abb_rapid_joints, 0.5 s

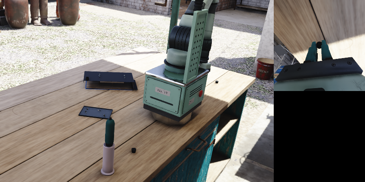R joints 84 42 -3 138 -16 2 32, 11 -330 839, -4 4 -100, 98 -21 -5, 17. Camera -594 1245 1478, 50 -77 -40, -82 -57 8
MoveAbsJ [83.7,42.2,-2.6,138.0,-15.8,2.4,32.0], vmax, fine, tool0;
g_MoveTo 17.1;

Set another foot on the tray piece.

MoveAbsJ [64.9,38.8,0.4,136.6,-15.9,9.2,31.9], vmax, fine, tool0;
g_MoveTo 0.4;
